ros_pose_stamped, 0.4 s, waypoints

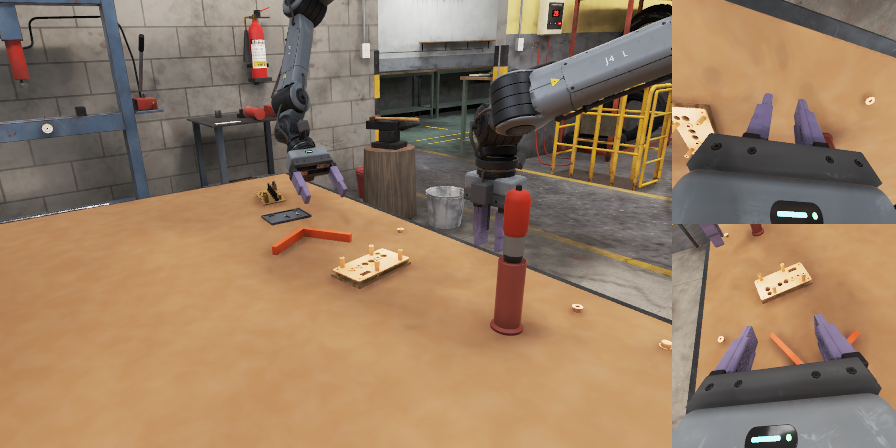R 329 -186 113, 5 82 -57, 100 -6 0, 80. L 186 170 76, 0 0 -100, -10 100 0, 32. Base. Camera 819 714 400, -47 -82 -33, -86 51 -4
right_pose: {position: {x: 0.3294, y: -0.1860, z: 0.1131}, orientation: {x: -0.643, y: -0.609, z: -0.338, w: 0.317}}
right_gripper: {position: 0.0800}
left_pose: {position: {x: 0.1860, y: 0.1698, z: 0.0759}, orientation: {x: -0.049, y: 0.999, z: 0.001, w: 0.001}}
left_gripper: {position: 0.0324}
base: {forward: 0.0000, left: 0.0000, turn_left: 0.000}

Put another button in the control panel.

right_pose: {position: {x: 0.3300, y: -0.1862, z: 0.1132}, orientation: {x: -0.643, y: -0.609, z: -0.339, w: 0.317}}
left_pose: {position: {x: 0.1633, y: 0.3283, z: 0.0478}, orientation: {x: -0.015, y: 1.000, z: -0.001, w: -0.002}}
base: {forward: 0.0001, left: 0.0000, turn_left: 0.000}
